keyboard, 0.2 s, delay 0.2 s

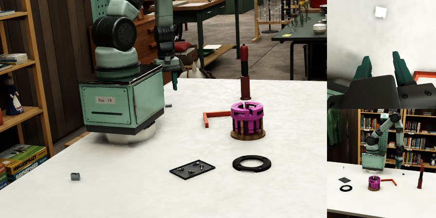R -21 499 1940, -1 100 0, 97 1 25, 44. Camera 603, -2 29 96, 100 8 0

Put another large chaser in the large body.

> a3 f13 w9 i1 e5 x8
